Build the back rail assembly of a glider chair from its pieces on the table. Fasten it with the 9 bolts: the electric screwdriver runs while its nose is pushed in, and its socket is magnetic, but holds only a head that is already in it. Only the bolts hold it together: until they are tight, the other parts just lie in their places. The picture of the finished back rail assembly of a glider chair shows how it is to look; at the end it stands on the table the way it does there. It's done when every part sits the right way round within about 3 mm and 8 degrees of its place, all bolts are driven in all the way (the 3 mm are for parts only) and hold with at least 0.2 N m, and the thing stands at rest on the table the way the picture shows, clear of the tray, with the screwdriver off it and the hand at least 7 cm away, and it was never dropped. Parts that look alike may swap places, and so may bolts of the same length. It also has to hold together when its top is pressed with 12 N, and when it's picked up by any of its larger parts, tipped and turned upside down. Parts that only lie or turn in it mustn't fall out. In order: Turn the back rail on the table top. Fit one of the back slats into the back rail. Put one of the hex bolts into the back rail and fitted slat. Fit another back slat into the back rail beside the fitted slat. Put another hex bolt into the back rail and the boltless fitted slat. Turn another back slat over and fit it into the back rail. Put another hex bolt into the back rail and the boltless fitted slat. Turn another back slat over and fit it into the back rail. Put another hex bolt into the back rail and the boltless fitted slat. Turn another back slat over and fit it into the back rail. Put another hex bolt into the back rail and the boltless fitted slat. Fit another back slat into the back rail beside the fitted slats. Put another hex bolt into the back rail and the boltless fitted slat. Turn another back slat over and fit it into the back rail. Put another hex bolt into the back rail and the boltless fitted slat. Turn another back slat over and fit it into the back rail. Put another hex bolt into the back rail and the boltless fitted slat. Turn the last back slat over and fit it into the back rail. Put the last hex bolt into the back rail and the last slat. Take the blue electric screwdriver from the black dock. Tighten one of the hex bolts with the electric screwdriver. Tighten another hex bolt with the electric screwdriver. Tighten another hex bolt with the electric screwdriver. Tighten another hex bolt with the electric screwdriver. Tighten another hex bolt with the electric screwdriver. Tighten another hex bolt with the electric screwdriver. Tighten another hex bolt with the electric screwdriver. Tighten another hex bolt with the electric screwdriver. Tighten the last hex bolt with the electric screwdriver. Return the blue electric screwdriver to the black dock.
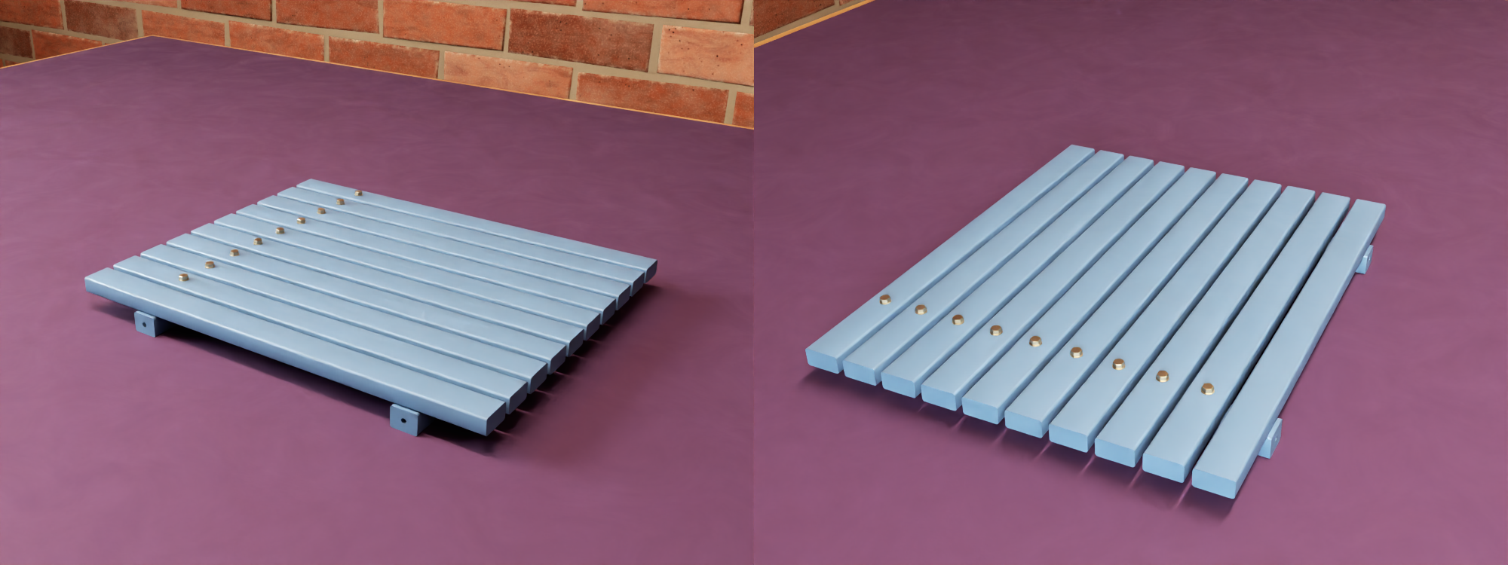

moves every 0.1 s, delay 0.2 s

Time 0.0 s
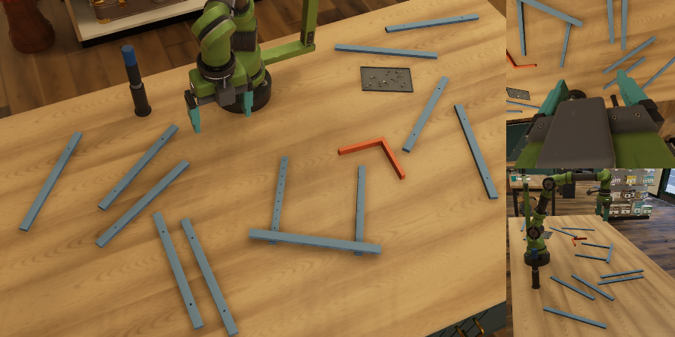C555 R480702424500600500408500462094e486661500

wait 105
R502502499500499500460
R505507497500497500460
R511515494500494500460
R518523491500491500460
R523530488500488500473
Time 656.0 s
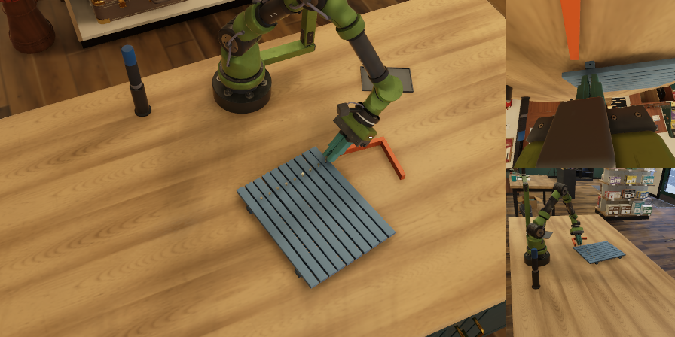C555 R544780457444576468555505416006e530676493

R500501500
R500502500
hold
hold
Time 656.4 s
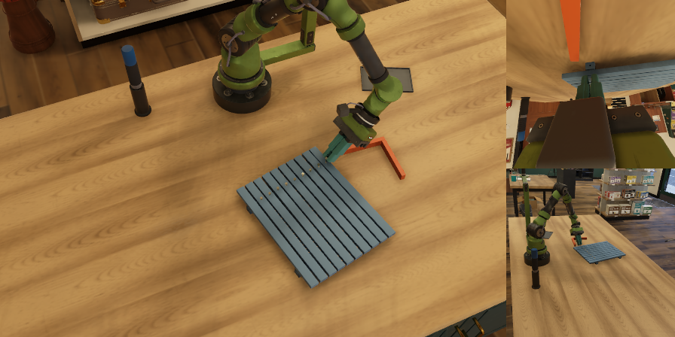C555 R544780457444576468555505416006e530677493

hold
hold
hold
hold
R500501500
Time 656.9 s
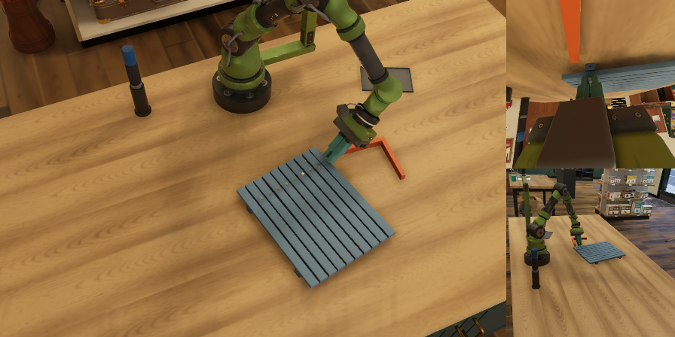C555 R544781457444576468555505417006e530677493

hold
R500501500
R501501501500500500506
hold
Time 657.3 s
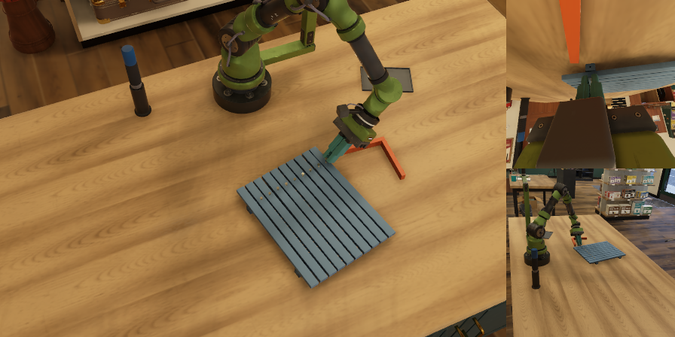C555 R544781457444576468555505416006e530677493

hold
hold
hold
hold
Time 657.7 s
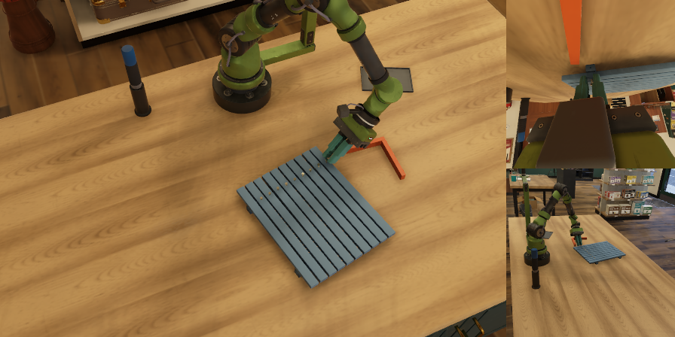C555 R544781457444576468555505417012e530677493

hold
hold
hold
hold
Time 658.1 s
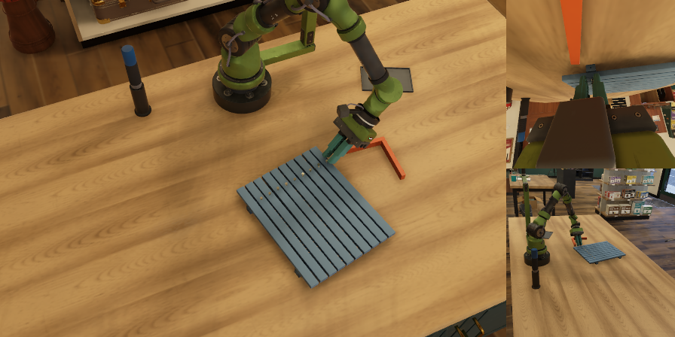C555 R544781457444576468555505417012e530677493

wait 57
R500499500
R500496500
R499490501500501500540
R497482501500502499540
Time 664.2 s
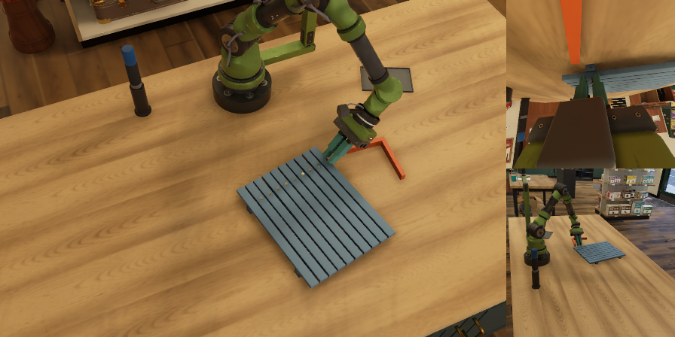C555 R544780457444576468555505416012e530677493

R494474502500504499540
R490466504501507499540
R486459505501509498529
R484455506501511498500
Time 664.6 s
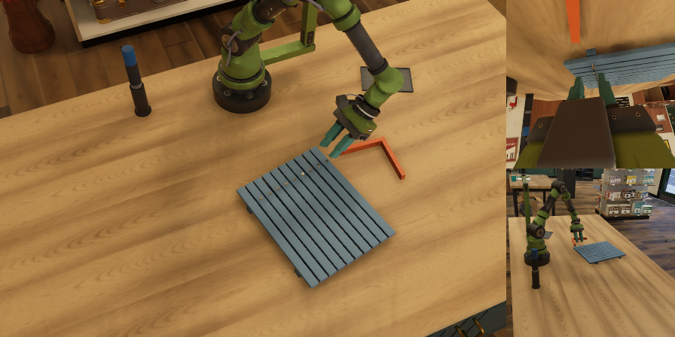C555 R542769458443577472549505413044e523671497

R483454507501513498500
R480456507501516497500
R475459508501518497500
R471463510501521497500
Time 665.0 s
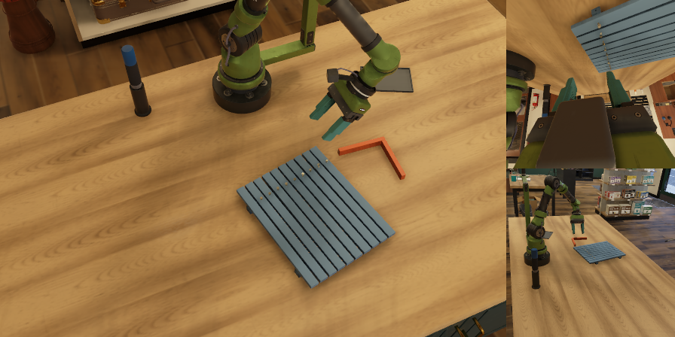C555 R534749461442580484531504405058e510662505

R468467512501524496500
R466471513501526495500
R463475514500528494500
R461479515499529494500
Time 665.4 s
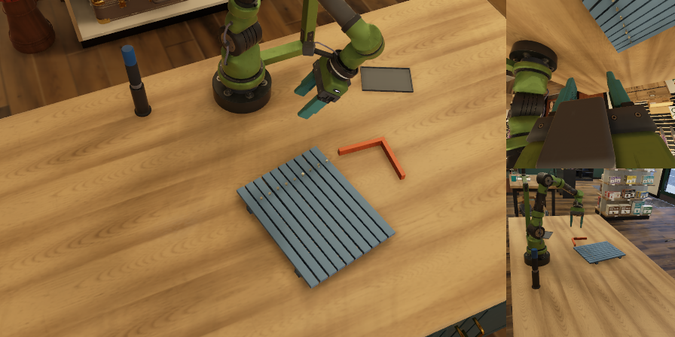C555 R520734466447584505497504400058e498658514

R459482516498530495500
R458486517497531495500
R457489517496531495500
R457492517496532496500
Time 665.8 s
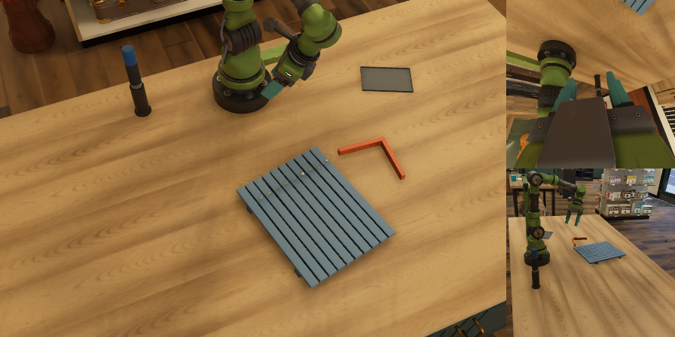C555 R502725474463590524453504412058e486657526

R456495516496532496500
R455498516495532497500
R455499517494532498500
R455501517494532498500
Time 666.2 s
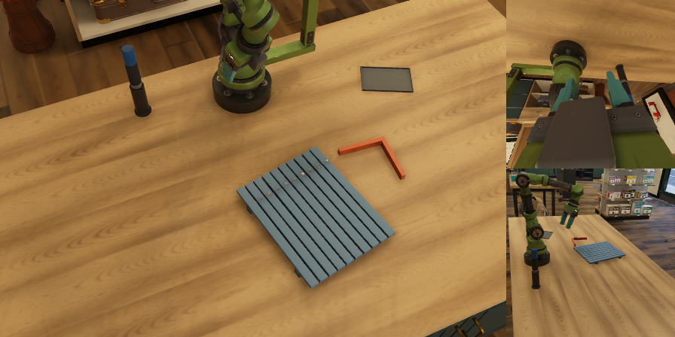C555 R483723481484594531417504445058e480659540

R455502517494532499500e498507524
R455503517493532501500
R456504517493532501500
R456503517493533502500
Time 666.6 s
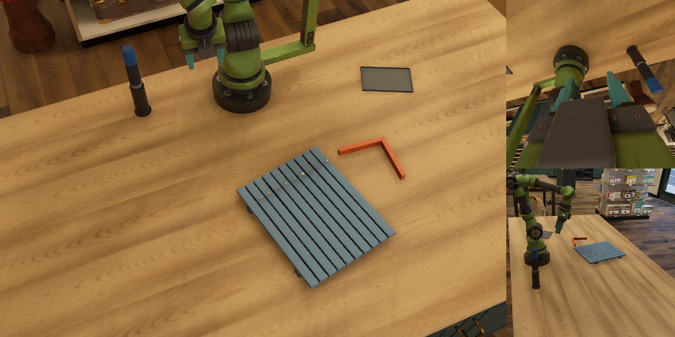C555 R463723489501597525401503490058e479662551

R455502516494533503500
R454503517494533504500
R454504519494533505500
R453503519495533506500
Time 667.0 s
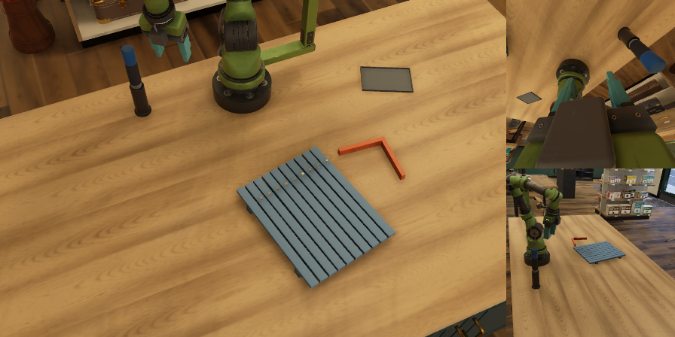C555 R444725496508599512408503540058e483663554

R454502517496532506500
R460501514497529506500
R467500511498524505500
R476500508498516504500
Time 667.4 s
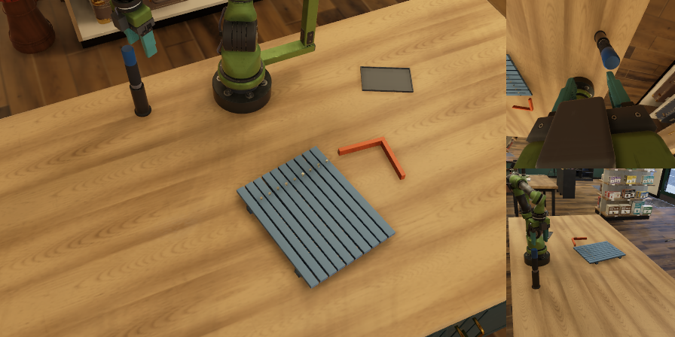C555 R425726504504600502437501578058e485661549

R486500505499509503500
R494500502500504502500
hold
hold
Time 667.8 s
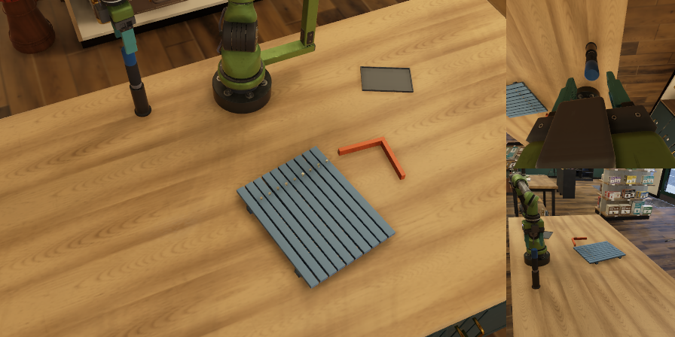C555 R418726507501600500452501587058e485660546

hold
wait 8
R499503500
R499510500
R499519500e496500500
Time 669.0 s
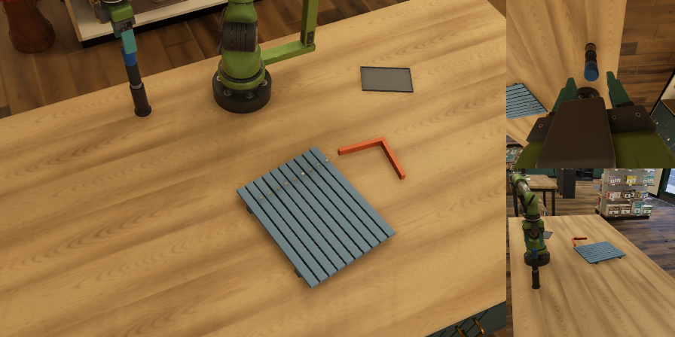C555 R418726507500600500451500587058e485660546

R499527500
R499531500
R500533500
R500531500
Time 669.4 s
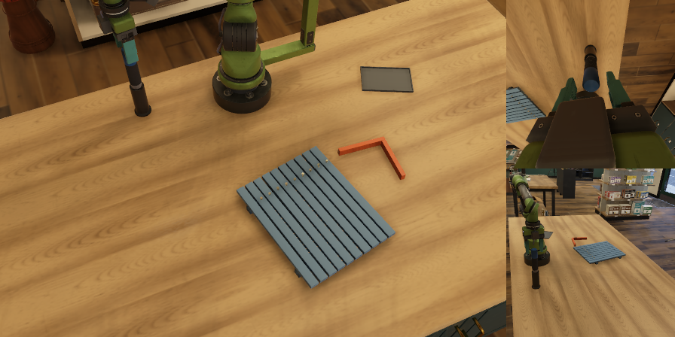C555 R417737507501600500451500587058e483659544

R500526501
R500519501
R500511500
R500505500
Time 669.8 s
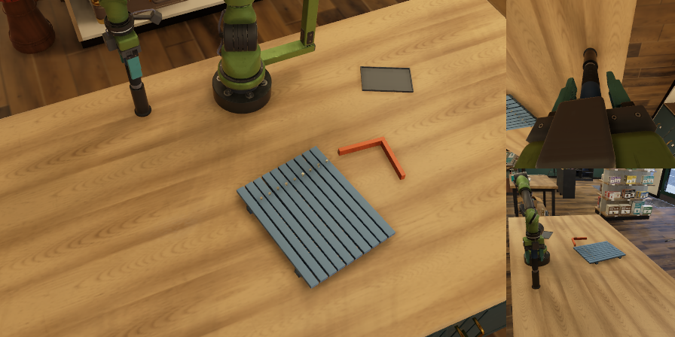C555 R418749507500600500451500587058e481658537

hold
hold
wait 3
R500501500
R500502500
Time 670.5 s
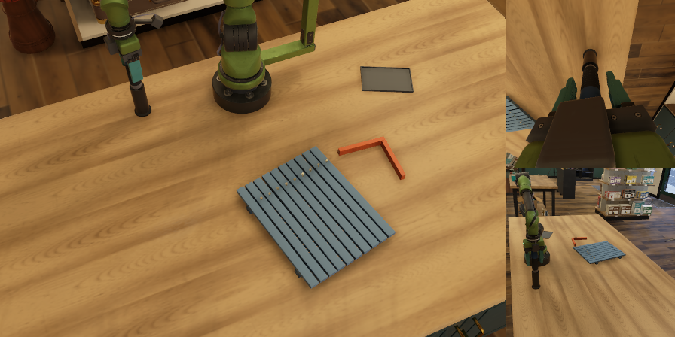C555 R418751507500600500451500587058e481658536

R500503500
R500503500
R500503499
R500500500
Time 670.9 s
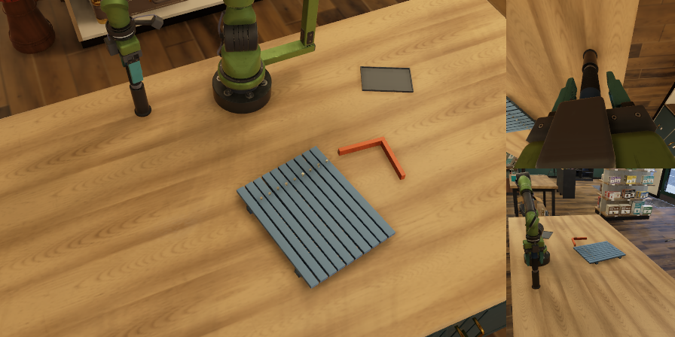C555 R417751507500600500452500587058e481658535

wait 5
R500500500500500500460
R500500500500500500460
R500500500500500500460
hold
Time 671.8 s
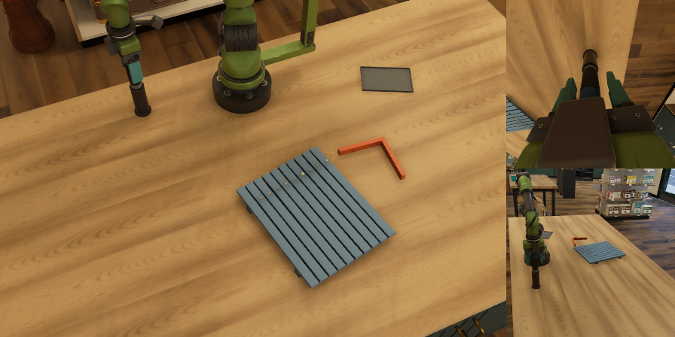C555 R417751507500600500451500587058e481658535

R500500500500500500460
R500500500500500500463
hold
hold
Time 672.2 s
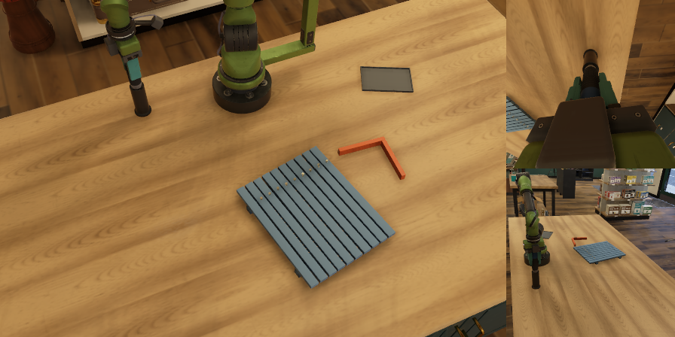C555 R418751507500600500451501587032e481658535

hold
hold
hold
R500500500
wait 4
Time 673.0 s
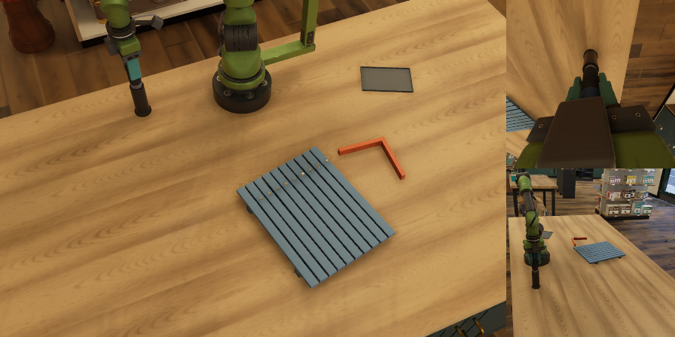C555 R418751507500600500451500587032e481658535

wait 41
R500499500
R500496500
R500490500
R500483500
R500474500
R500466500
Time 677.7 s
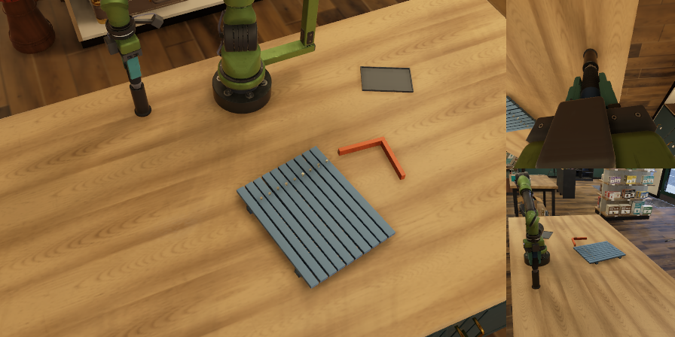C555 R418748507500600500451500587032e481658539

R500461500
R500459500
R503462497500498500500
R507469493500496500500
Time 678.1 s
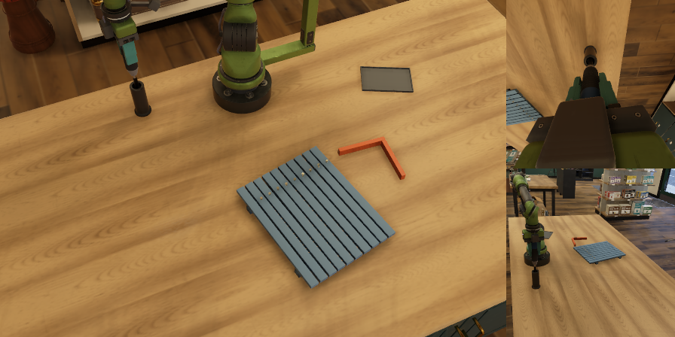C555 R418733507500600500451500587032e484660545

R514480485500492500500
R522491476500487500500
R528499469500482500500
R532504466500480499500
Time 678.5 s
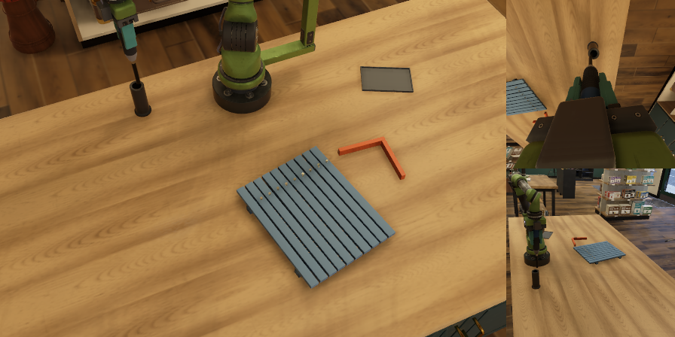C555 R422722502500600500443500582032e485661549

R534506464500479499500
R535507463500479500500
R535507463500479500500
R534506463500479500500
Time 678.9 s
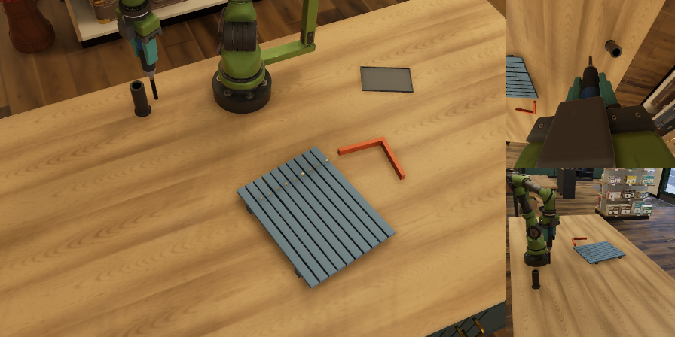C555 R437724486500600500421500561032e483661548

R534505463499479500500
R535506462499479499500
R535506462500479499500
R535506462500478500500
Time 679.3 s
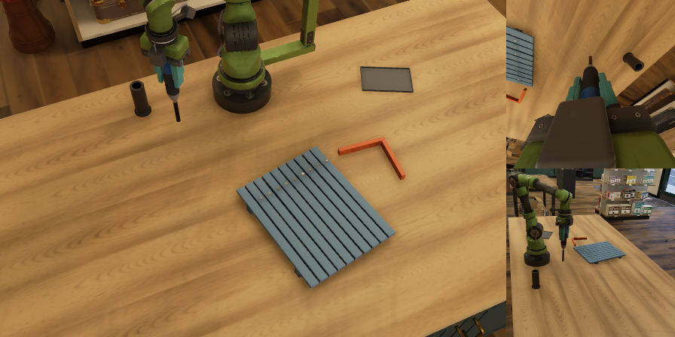C555 R452727470500600500405500532032e481659540

R535506462499478500500
R535505462499479500500
R535504461499479500500
R536504460500479500500
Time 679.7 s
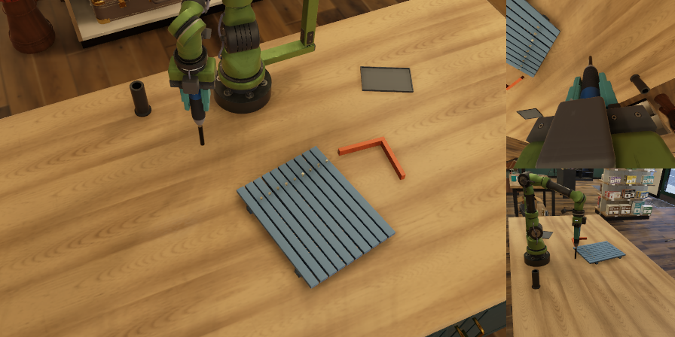C555 R468730453500600501400500499032e484657526

R535505460500479500500
R534506462499479500500
R531508467499481500500
R526511472499483500500
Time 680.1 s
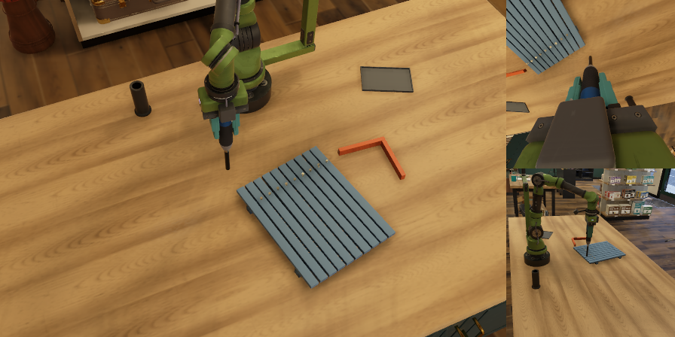C555 R484733436500600501405500467032e491658510

R519514479499488499500
R511515486499493500500
R505513492500496500500
R501510497
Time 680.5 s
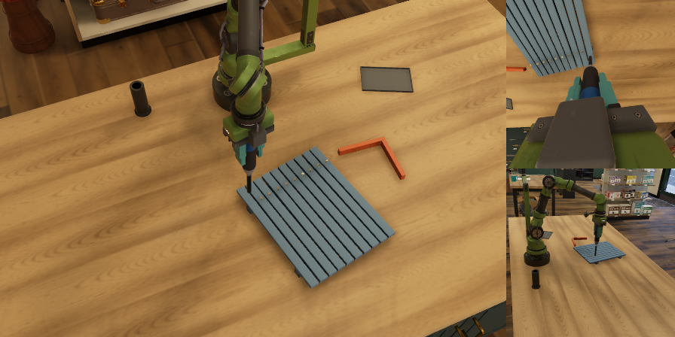C555 R495738426500600500415500447032e495661500

R498505499
hold
hold
hold
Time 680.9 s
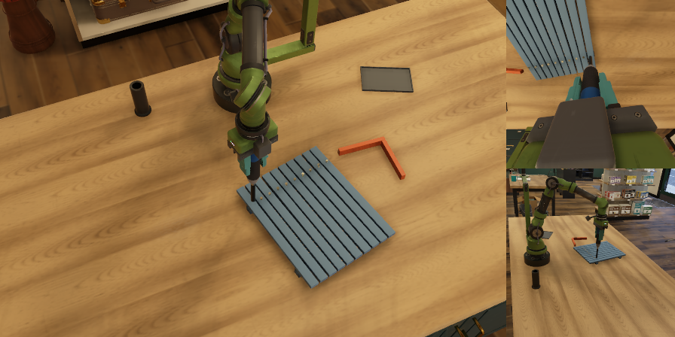C555 R496742424500600500416500445032e496662498

hold
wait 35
R502499500
R504499501
R507498502499500500500
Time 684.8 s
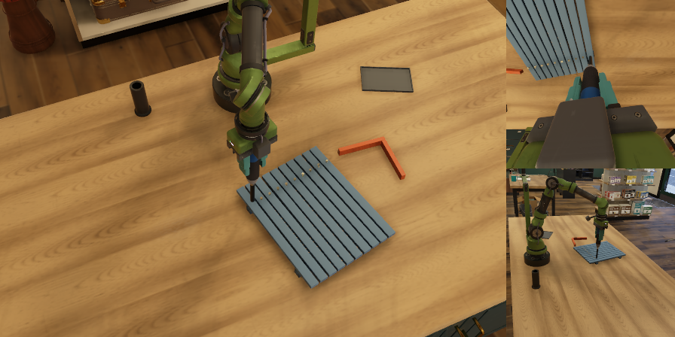C555 R496742424500600500416500445032e496662498

R510497503
R511497504
R511498504
R508498502
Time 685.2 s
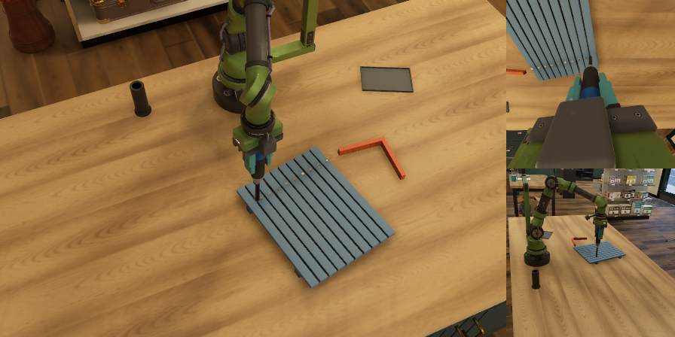C555 R500742425500600499416500445032e496661500

R505498501
R503498500
hold
hold
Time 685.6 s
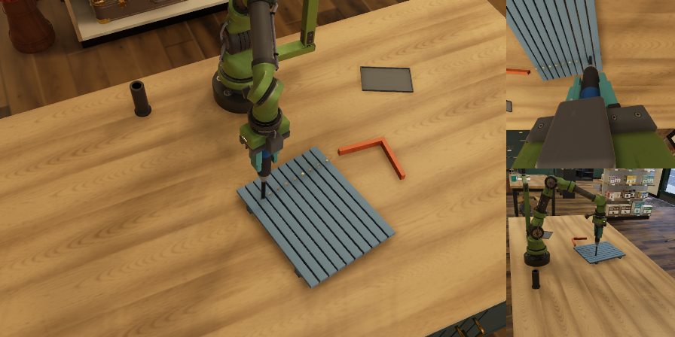C555 R502741426500600499416500445032e497661501

hold
R500499500499501500500
hold
R500499501500500500500
hold
